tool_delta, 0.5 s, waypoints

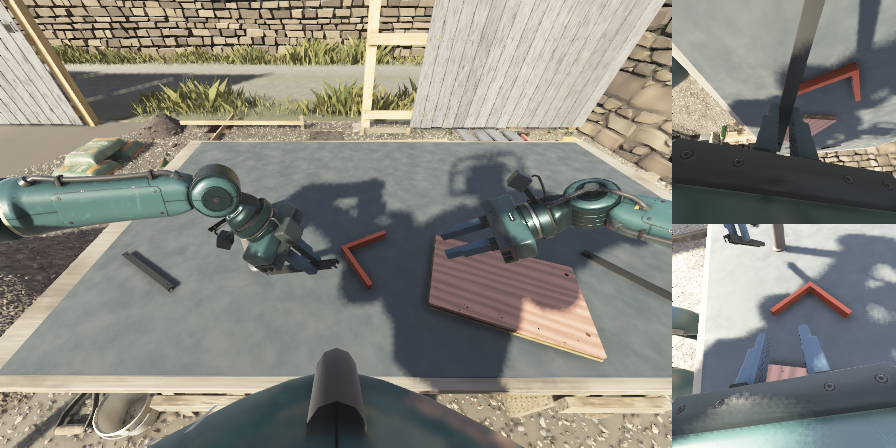R 220 358 330, -82 57 12, 9 -9 99, 34. L -45 373 293, 57 82 3, 24 -20 95, 13. Base. Head 0 43. Camera 501, 0 68 73, 100 0 0

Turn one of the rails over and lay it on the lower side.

R527526541503567481500 L407578502478444497487 B500500500 E499500
